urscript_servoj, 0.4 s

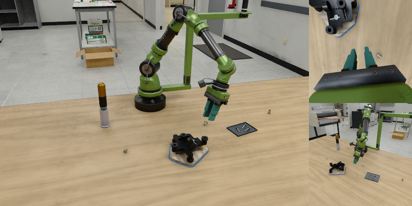R joints -57 27 -25 106 -24 65 -84, 344 181 856, 7 -29 -95, -97 -23 0, 26. Camera 1237 -277 1404, -87 21 -45, 24 97 0
servoj([-0.9942, 0.4710, -0.4396, 1.8470, -0.4123, 1.1313, -1.4659])
rq_move(185)

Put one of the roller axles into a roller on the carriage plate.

servoj([-1.0396, 0.4388, -0.1468, 1.9988, -0.9050, 1.1442, -1.1798])
